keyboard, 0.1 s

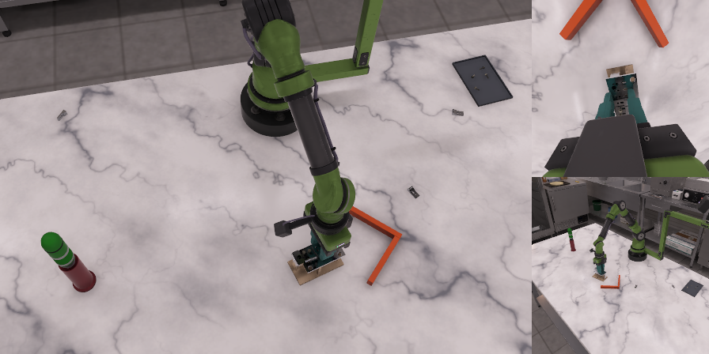R 114 1025 436, 0 100 0, 43 0 -90, 27. Camera 1096, 0 86 50, 100 0 0

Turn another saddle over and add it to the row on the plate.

> a1 f1 x27
